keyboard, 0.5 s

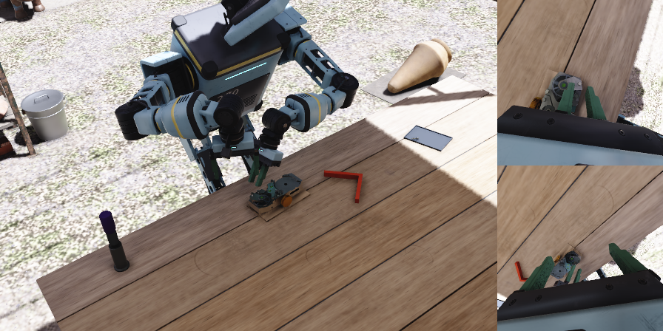R -118 1021 1269, 0 100 0, -100 0 -7, 104. L -76 1192 1432, -38 84 -37, -70 0 72, 22. Base. Camera 1288, -5 62 78, 100 8 0

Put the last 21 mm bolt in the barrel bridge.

L> d2 r9 w2
